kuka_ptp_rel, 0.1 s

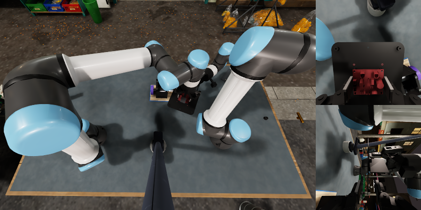R joints -14 18 115 43 57 -90, 338 -215 203, -67 74 0, 1 0 100, 30. L joints 59 14 92 106 90 -144, 244 -149 227, -1 -1 -100, 39 92 -1, 62. Camera -99 1 842, 43 0 -90, 1 -100 0

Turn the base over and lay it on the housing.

R: PTP_REL {A1 0.47, A2 -0.52, A3 0.78, A4 0.26, A5 -0.47, A6 0.00}
L: GRIP(51.6)
